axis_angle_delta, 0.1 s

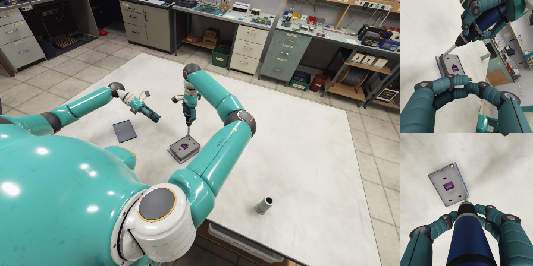R 547 -63 937, 2 2 -100, 71 70 3, 27, tips 0 -22 145, 12 21 146, -12 21 146. L 474 63 921, 0 -90 -43, -61 -33 72, 0, tips 0 5 128, 12 -4 130, -12 -3 130. Base. Camera -33 -307 1530, 64 20 -74, 38 -92 8

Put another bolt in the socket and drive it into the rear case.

right position: 0.0 -0.1 -0.3; rotation: -0.69 0.72 0.04 0.2; gripper: 1.2; thumb: 0.0 3.1 -1.5; index: 0.0 -2.3 -0.9; middle: 0.0 -2.5 -1.1
left position: 0.0 0.0 0.0; thumb: 0.0 -0.4 -0.2; index: 0.0 0.3 -0.1; middle: 0.0 0.2 -0.1
base: 0.0 0.0 0.0
